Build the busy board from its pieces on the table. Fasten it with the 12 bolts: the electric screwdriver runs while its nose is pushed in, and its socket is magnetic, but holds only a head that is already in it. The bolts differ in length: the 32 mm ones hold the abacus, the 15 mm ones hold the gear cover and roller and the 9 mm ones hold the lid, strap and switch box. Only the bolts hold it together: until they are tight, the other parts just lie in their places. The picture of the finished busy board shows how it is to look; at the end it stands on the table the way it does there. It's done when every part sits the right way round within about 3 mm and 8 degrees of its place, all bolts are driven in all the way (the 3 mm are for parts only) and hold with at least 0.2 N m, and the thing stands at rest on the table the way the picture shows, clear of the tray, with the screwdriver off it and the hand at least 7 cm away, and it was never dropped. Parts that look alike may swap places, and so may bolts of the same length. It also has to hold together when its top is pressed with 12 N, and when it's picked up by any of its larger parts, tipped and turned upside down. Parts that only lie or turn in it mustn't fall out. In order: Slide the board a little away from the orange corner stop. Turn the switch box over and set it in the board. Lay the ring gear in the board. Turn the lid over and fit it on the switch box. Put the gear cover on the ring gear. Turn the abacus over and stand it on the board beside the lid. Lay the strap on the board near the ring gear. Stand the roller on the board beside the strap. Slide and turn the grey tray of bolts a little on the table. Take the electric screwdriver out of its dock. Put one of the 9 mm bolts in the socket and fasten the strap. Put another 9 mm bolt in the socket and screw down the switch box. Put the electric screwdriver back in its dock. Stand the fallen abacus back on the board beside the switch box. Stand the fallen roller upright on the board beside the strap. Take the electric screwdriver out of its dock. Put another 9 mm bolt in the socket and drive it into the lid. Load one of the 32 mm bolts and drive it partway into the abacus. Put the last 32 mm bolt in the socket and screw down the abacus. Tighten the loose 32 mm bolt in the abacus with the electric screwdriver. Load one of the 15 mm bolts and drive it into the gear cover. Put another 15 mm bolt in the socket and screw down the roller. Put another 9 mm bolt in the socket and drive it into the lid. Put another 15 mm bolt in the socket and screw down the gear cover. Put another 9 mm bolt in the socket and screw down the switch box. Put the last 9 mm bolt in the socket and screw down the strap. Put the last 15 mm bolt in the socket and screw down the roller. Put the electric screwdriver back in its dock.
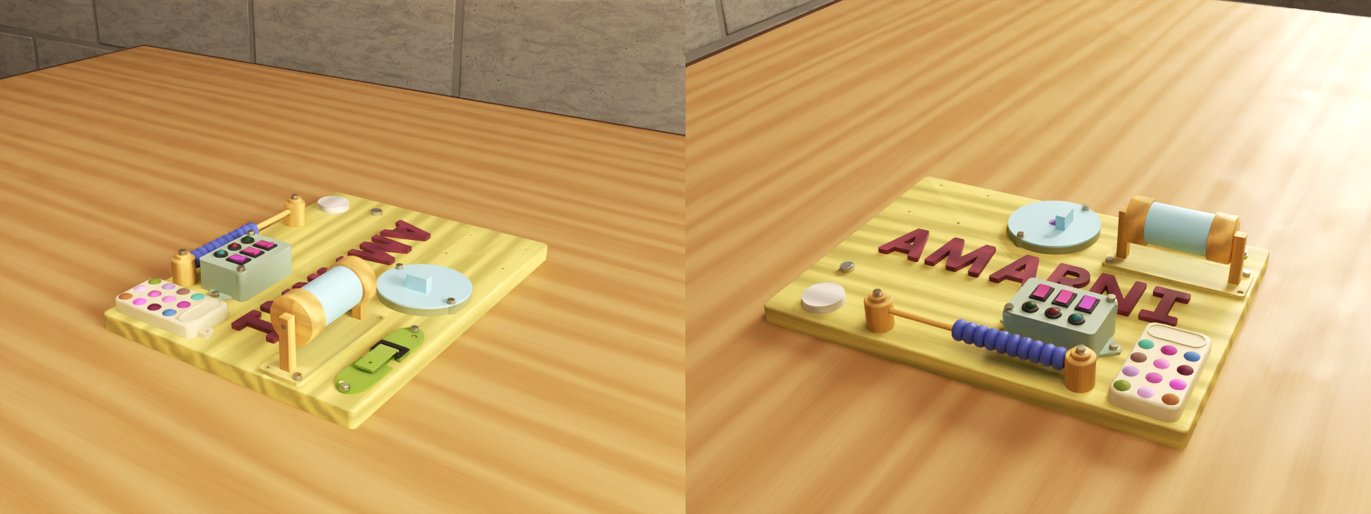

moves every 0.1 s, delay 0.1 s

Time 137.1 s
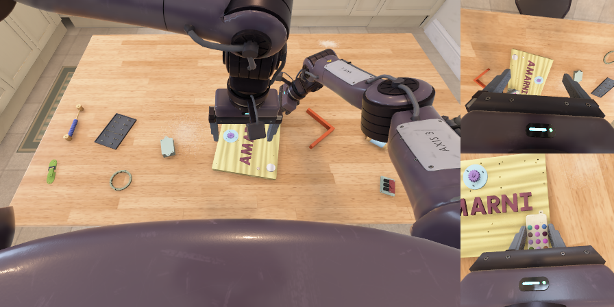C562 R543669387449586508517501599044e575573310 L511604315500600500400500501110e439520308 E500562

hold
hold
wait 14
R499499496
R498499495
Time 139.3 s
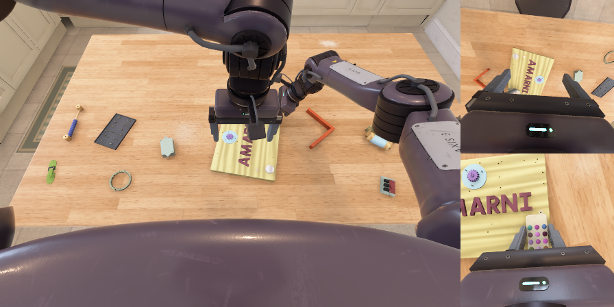C562 R541669384450586510519499598044e580572309 L511604315500600500400500501110e439520308 E500562

R488499478
R488499480
R490499484499500501500
R493500488499500500500
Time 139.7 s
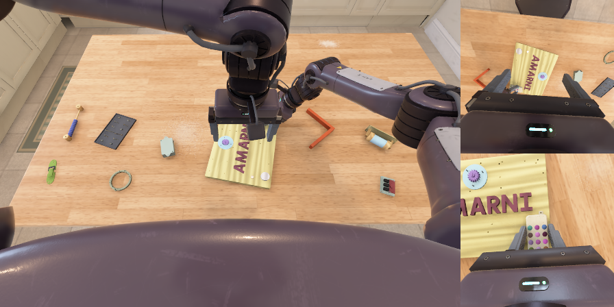C562 R538669378450586510520500598044e589572306 L511603315500600500400500501110e439520308 E500562

R495500491
R496500493
hold
hold
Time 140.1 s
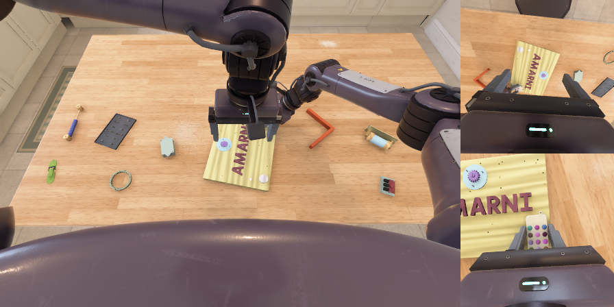C562 R537669376450586510520500598044e591573305 L511604315500600500400500501110e439520308 E500562

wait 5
R497500495500499500514
hold
hold
hold
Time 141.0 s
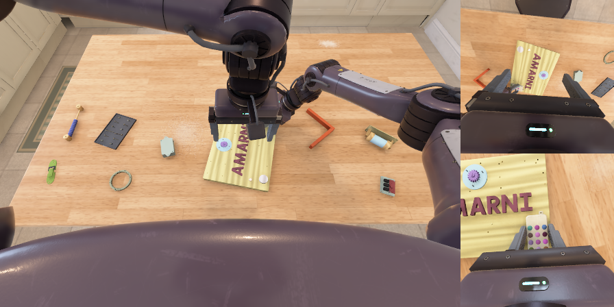C562 R537669376450586510520500598044e591573304 L511604315500600500400500501110e439520308 E500562

hold
hold
R499498499
R500497499
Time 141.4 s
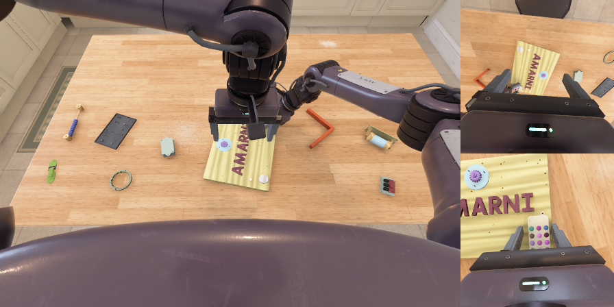C562 R536669376450586510519500598058e591573305 L511603315500600500400500501110e439520308 E500562

R501494499
R502490498
R503485498e503490501
R506481498
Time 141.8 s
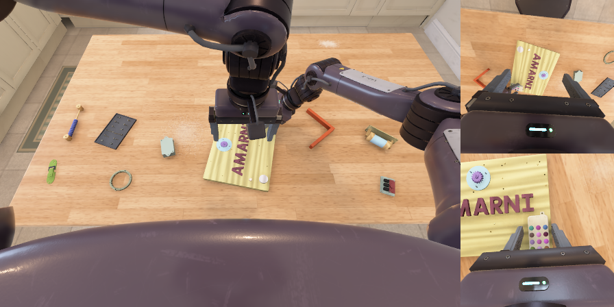C562 R537667375450586509519500598058e592572304 L511604315500600500400500501110e439520308 E500562

R506481498
R505485498
R502490499500501500500
R501495499
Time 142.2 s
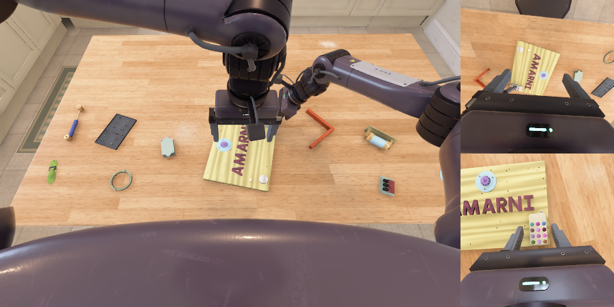C562 R539660375450586510519500598058e596568303 L511604315500600500400500501110e439520308 E500562

hold
hold
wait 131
L496502500500496500500e499497498
L492506502501490500496e497493496
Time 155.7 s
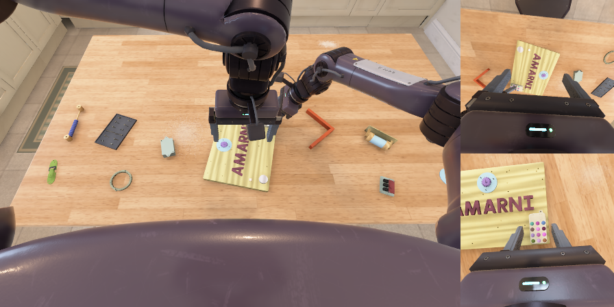C562 R540659375450586510520500598058e597567303 L511604315500600500400500501110e439520308 E500562

L486510504502482500500e493489494
L481513505502475500492e491488493
L477517508503469500500e488497497
L476520510503466499488
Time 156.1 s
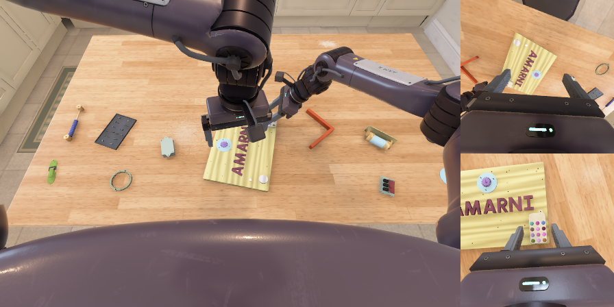C562 R540659375450586510520500598058e597567303 L506608318499600502403500475110e436516306 E500562

L475522509503464499500
L474522509503464499496
L475521508504464498500
L475520507504464498496
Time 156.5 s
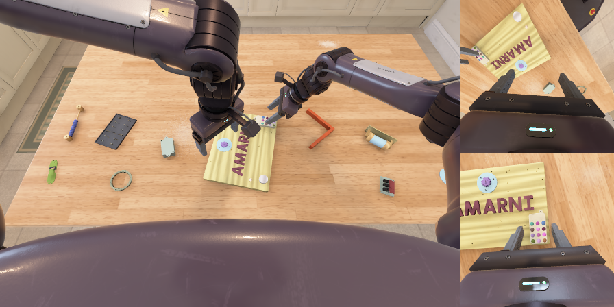C562 R540659375450586510520500598058e597567303 L496618322498600506430503429094e429522307 E500562

L475520508504464498500
L474521510504464498496
L474521511504464497500e482516497
L475521511504464496497
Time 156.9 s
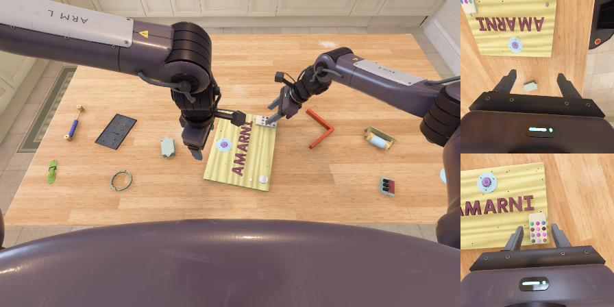C562 R540659375450586510520500598058e597567303 L485628327496599510478509403086e420529307 E500562

L476521510504464496500
L476521510504465496496
L475521510504465496500
L474520510505465495496
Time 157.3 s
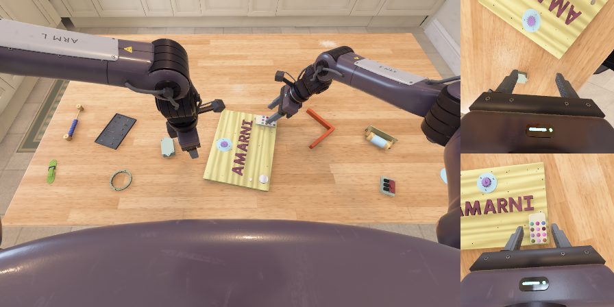C562 R540658375450586510520500598058e598567303 L474637333495599514532515406079e412536305 E500562

L475520510505464494500e484515493
L475521509504464494496
L476521509505465494500
R500500498 L475521509505465494496
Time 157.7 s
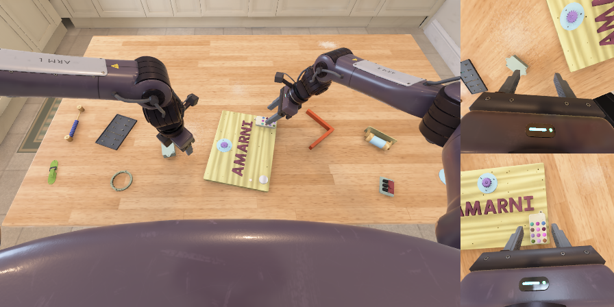C562 R540660375450586510520500598058e597568303 L463647338495598517577515438071e405545301 E500562

L475519509505465494500
L475519509505466493497
L477518508505468493500
L480517506504471494500
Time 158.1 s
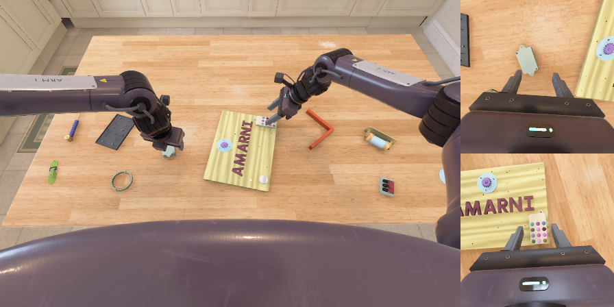C562 R540660375450586510520500598058e597568303 L451656342494597522599509487064e398552296 E500562

L486512505503479495500e496507496
L491508504502487497500
L496504502501493499500
L499501499501498499503
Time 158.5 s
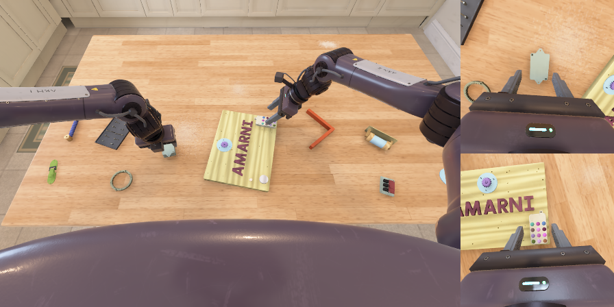C562 R540659375450586510520500598058e598567303 L444662345493597524598502521064e395555293 E500562

L500499499
hold
L500499499500500500496
hold
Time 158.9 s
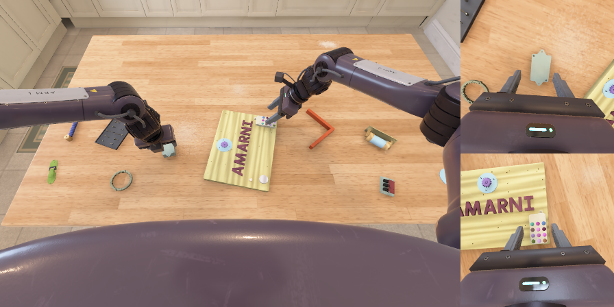C562 R540659375450586510520500598058e598567303 L444662345494597524597500523067e395556293 E500562

hold
hold
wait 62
L500500500
L500502502
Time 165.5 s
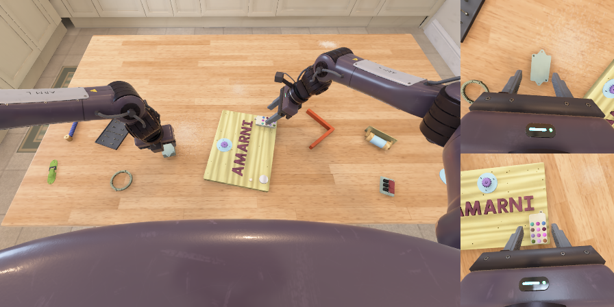C562 R540659375450586510520500598058e598567303 L444662345494597524597500523063e395556293 E500562

L500505506
L501509510
L502513512
L501513510
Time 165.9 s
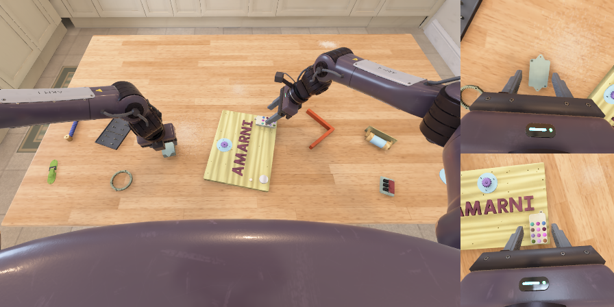C562 R540659375450586510520500598058e598567303 L444666348494597524597500523063e396557295 E500562

L500511507
L499509504
L499508502
L499506501
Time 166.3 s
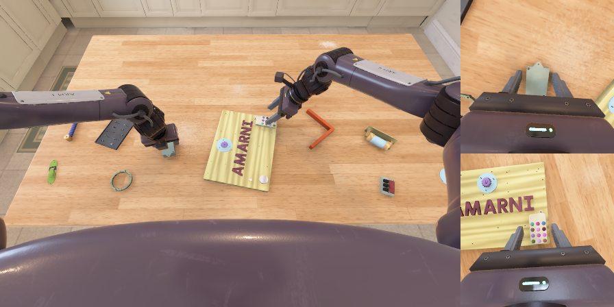C562 R540659375450586510520500598058e598567303 L444671351494597524597501523063e399560297 E500562

L500503500
L500501500
hold
hold
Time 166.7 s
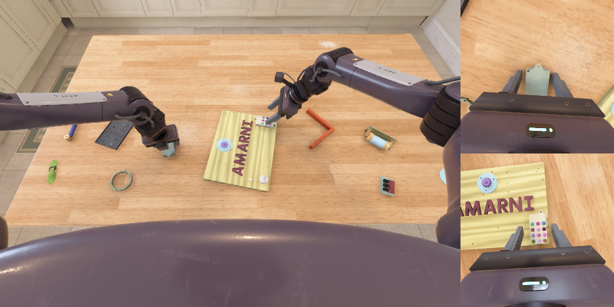C562 R540659375450586510520500598058e598567303 L444672352494597524597500523063e400561297 E500562

L500499498501500500460
L500499498500500500460
L500500499500500501460
L500499500500500500460
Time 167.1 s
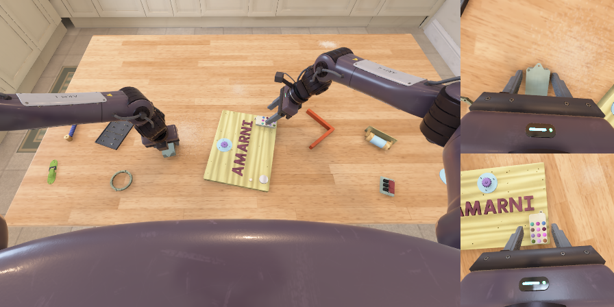C562 R540659375450586510520500598058e598567303 L444672352494597524597501523053e400561297 E500562

L500499499500500500460
L500499499500500500490
L500499499500500500490
L500499499500500500490
hold
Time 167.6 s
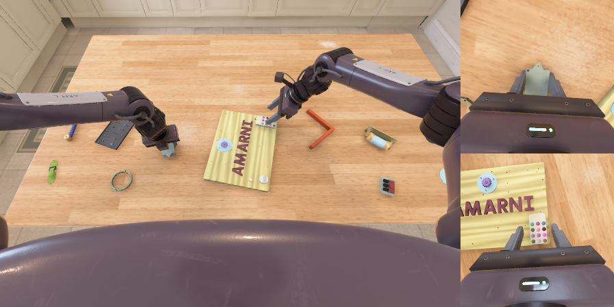C562 R540659375450586510520500598058e598567303 L444672352494597524597501523044e400561297 E500562

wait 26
R498496496501498502500 L500497499
R495493493502496504500 L500495499
R491489490503494506500 L500489499
R488485487505492509504 L500483499
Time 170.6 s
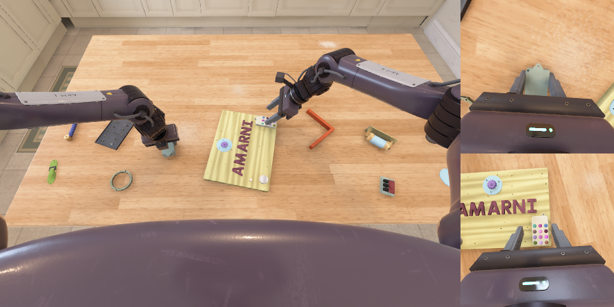C562 R539657374446584509516499599058e599567302 L444671352493597524597501523044e400561297 E500562

R484481484506490512500 L505478499501498496500
R483479482507489513500 L512475499501497490500
R483478481508489513500 L520476500501494483500
R484477482509489514500 L528479500501492477500e485498485
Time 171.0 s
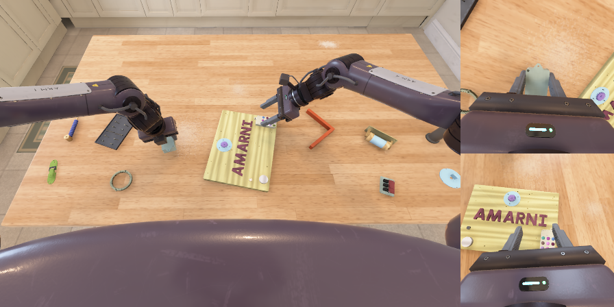C562 R531649367431572508502491600062e606568297 L447661352503597526596490527044e396557294 E500562

R484478482510489514500 L535481499500491472500
R484478482510490514500 L538481501499490469500
R484478481510491514500 L539481501497490468500
R484479481510492514500 L539480500495491467500
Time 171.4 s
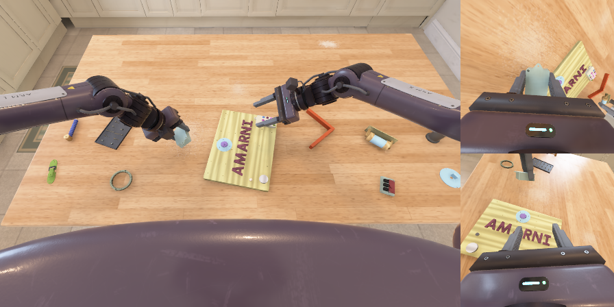C562 R524640360417556505490476596062e612569291 L463653353538588528579453540044e389558286 E500562

R485478482511492514500 L539479499493492467500
R485477482511493514500 L538478500492493468500
R485478482511493514500 L538478499491495468500
R486478482512494515500e503505493 L538479497489496468500e507520502
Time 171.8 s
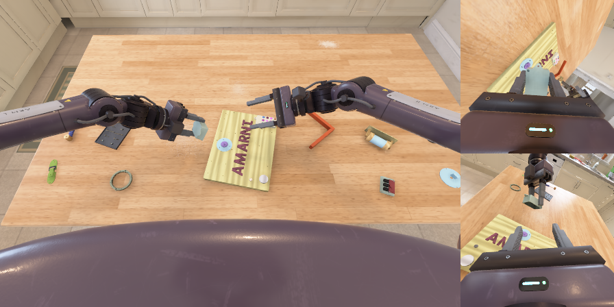C562 R517630352407536503486458589062e616571286 L480644353573564526544428555044e386564281 E500562

R488481484511495514500 L537479497488498468500
R489484485510496512500 L536478498487499469500
R491487488507497509500 L532480497487501472500
R494491492504498506500 L527482497489502475500
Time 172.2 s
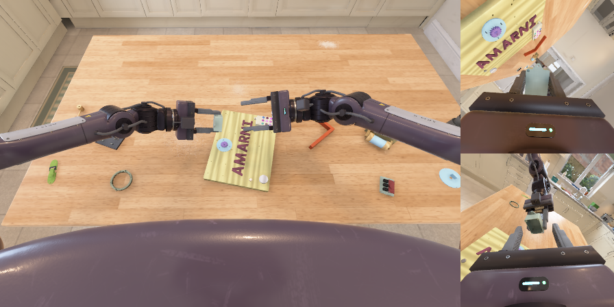C562 R512623346402518500489441580062e618574282 L496636352594528519508429570044e390574282 E500562

R497495495503499503500 L520486497492501481500
L513491498494501488500
R500499499 L507495499497501494500
hold
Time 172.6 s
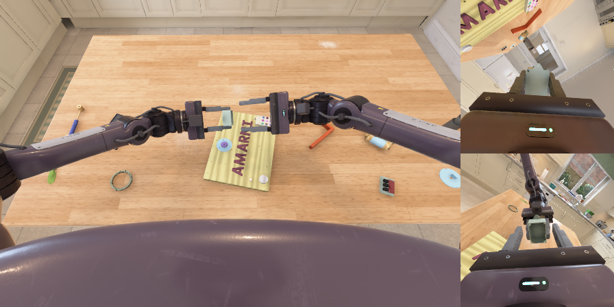C562 R511621345401514499491438578062e618575281 L504631352599506515492437578044e396584283 E500562

L500499499
hold
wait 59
R499500499
R496502500
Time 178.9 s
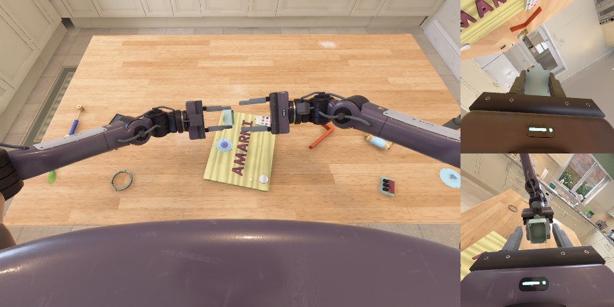C562 R511621345401514499491438578062e618575281 L504631352599506514492437578044e396585283 E500562

R493504501
R488506503499501500500
R486506504
R487505502
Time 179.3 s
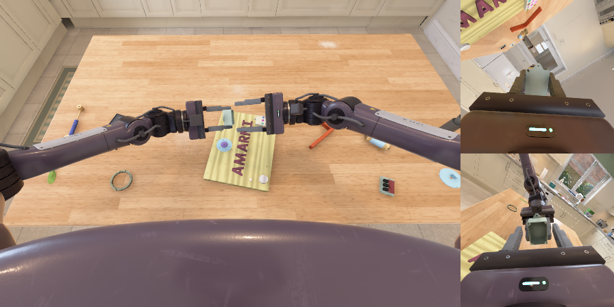C562 R507624346401514500491439579062e616577283 L504631352599506515492437578044e396585283 E500562

R488503500
R489502499
R491501499
R494500499
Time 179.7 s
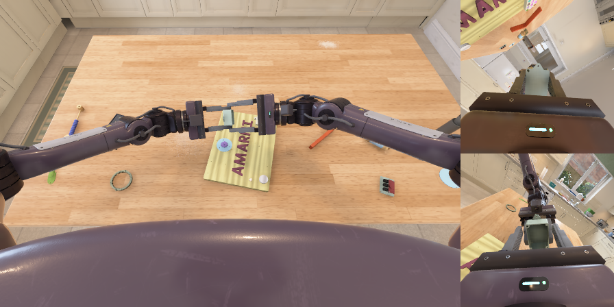C562 R502625347401514500491439579062e613579285 L504631352599506515492437578044e396585283 E500562

R496499499
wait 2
R500500499500500500460
R500500499500500500460
R500499499500500500460
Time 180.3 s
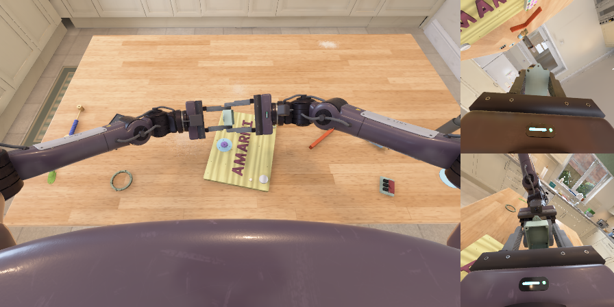C562 R500625347401514500491439579062e612580286 L504631352599506515492437578044e396585283 E500562

hold
R500499499500500500460
R500499499500500500490
R500499499500500500490
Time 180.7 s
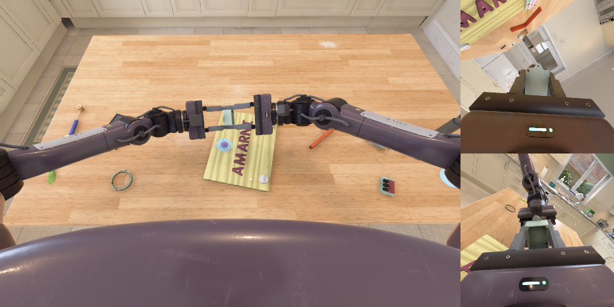C562 R500625347401514500491439579044e612580286 L504631352599506515492437578044e396585283 E500562

R500499499500500500490
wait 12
L500499499500500500515
hold
hold
hold
hold
hold
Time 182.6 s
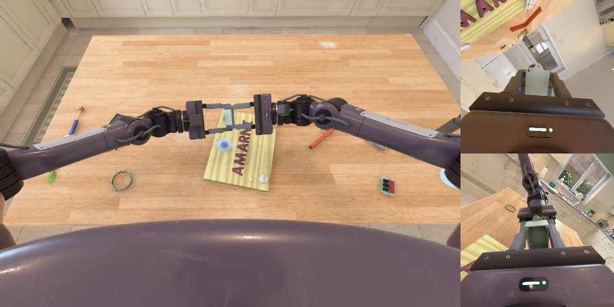C562 R500625347401514500492439579044e612580286 L504631352599506515492438578059e396585283 E500562

hold
L497499498
L493499498
L487498497
L482498495
L478498495
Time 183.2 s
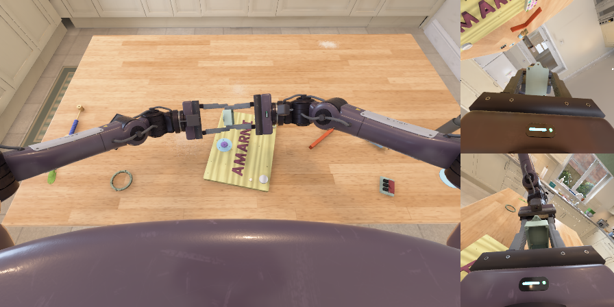C562 R500625347401514500492439579044e612580286 L501630351599506514492437578059e395584282 E500562

L478498494
L482498496
L488498497
R501500499
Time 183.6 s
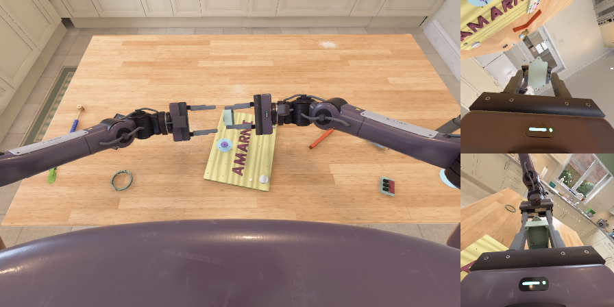C562 R500625347401514500491439579044e612580286 L492630350599506515492438578059e391581278 E500562

L499499499
hold
hold
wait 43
R500499499500501500500 L501498499499500500500
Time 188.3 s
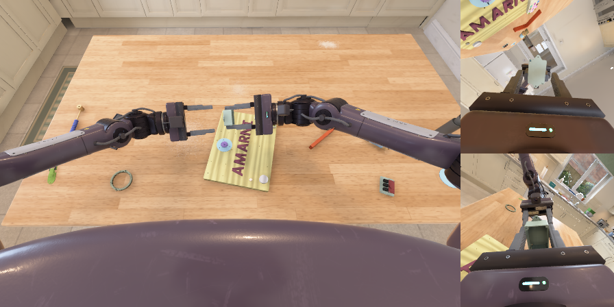C562 R500625347401514500491439579044e612580286 L491630349599506515492438578059e390581277 E500562

R500499499499504501500 L501496499495500499500
R500499499498506502500 L501492500489501498500
R500500499498505502500 L502488501481503496500
R500499499 L504485503474504494504e505500508
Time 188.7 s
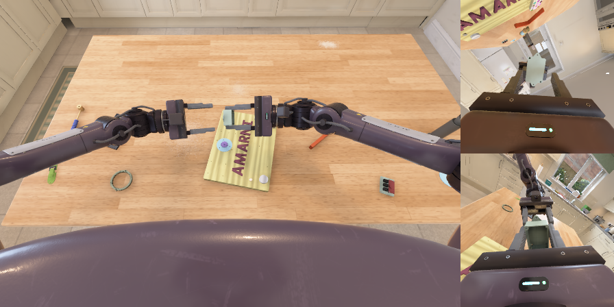C562 R500625347401512506497441581044e613581284 L491627350599505513492448585059e390581277 E500562

L505485504469504494500
L505485506467505495517
L507488508466506495500
L508492511465506496534
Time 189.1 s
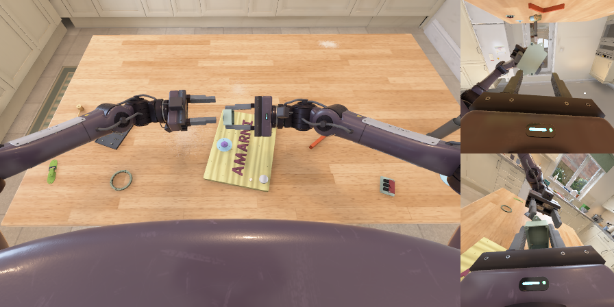C562 R500625347401512507498441581044e613581283 L493621352600500504496493600067e392581280 E500562

L511496513465507497500
L512498514466507497518
L513499514466507498500
L513499512467507499503
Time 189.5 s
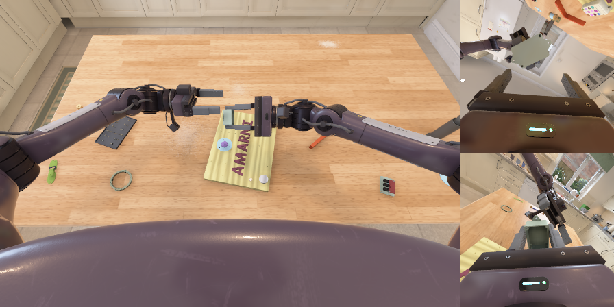C562 R500625347401512507498441581044e613581283 L498619358600495495506545589107e401585288 E500562

L513498508472507500500
L514498504478506500500
L517498501486503500500
L520499499492502500500
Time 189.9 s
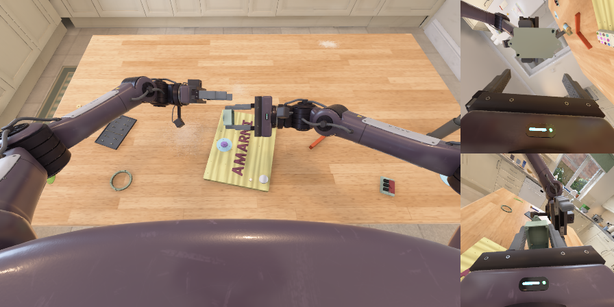C562 R500625347401512507498441581044e613581283 L504619361599491488514576564110e412586296 E500562

L522498497
L523497496
L521497496
L517497496
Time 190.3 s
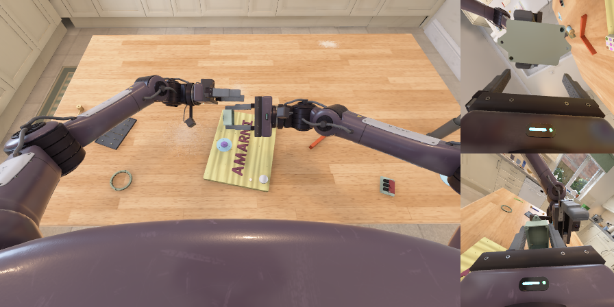C562 R500625347401512507498441581044e613581283 L514618361599490488515579560110e418588298 E500562

L512497497
L508498497
hold
hold
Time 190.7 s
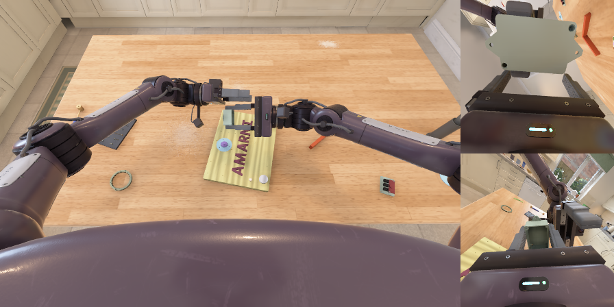C562 R500625347401512507498441581044e613581283 L519617360599490488515579560110e420589298 E500562

L499499499
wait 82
R501499499 L498499499
R505499498 L495499499
R511498498 L489500500
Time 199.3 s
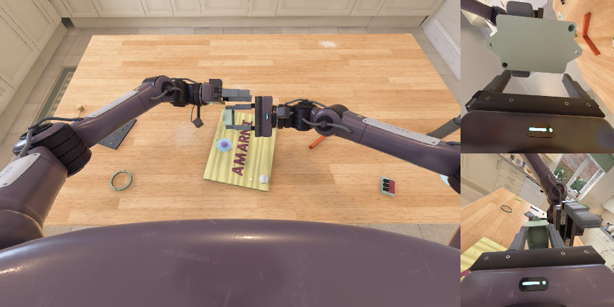C562 R501625347401512506498441581044e613581283 L518617360599491488515579560110e420589298 E500562

R519497497 L483500501
R524497497501499499500 L479499501
R527498497502499497500 L476496500
R524503499503499493500 L476492500
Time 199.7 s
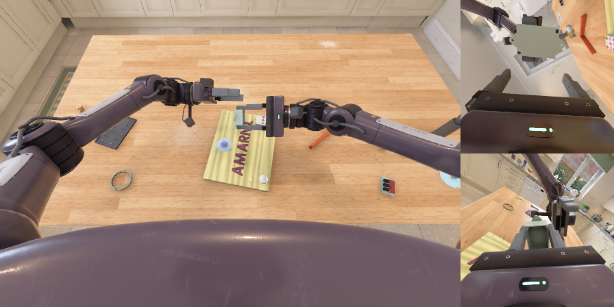C562 R510624346401513506497441580044e617579280 L510618361599491488515579560110e417587298 E500562

R519510501506498486500 L478486499
R514517503509496479500 L480482498
R511523505511494473500e496476519 L482479498
R509527505512493470500 L483477498e485489496
